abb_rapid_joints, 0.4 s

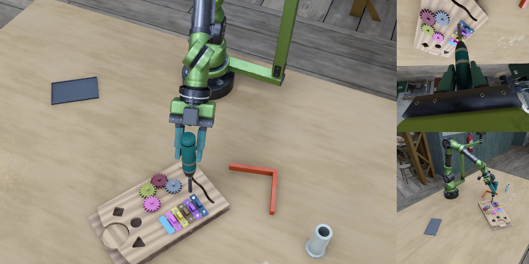R joints -10 3 9 119 -14 27 2, 427 138 209, 57 15 -81, -28 96 -2, 37. Camera 936 397 993, -57 -26 -78, -42 91 0
MoveAbsJ [-10.4,2.9,8.9,118.7,-14.5,26.7,2.0], vmax, fine, tool0;
g_MoveTo 36.5;

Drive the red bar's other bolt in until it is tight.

MoveAbsJ [-17.7,5.5,7.3,115.9,-37.2,32.6,33.5], vmax, fine, tool0;
g_MoveTo 0.2;
